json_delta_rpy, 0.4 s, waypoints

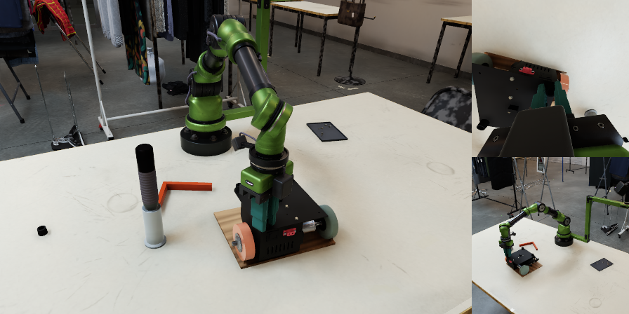R 537 -113 108, 0 0 -100, 31 -95 0, 18. Camera 999 -427 557, -77 42 -49, 47 88 2

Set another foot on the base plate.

{"arm": {"position": {"x": 0.0, "y": 1.6, "z": 0.4}, "grip": 0.00}}
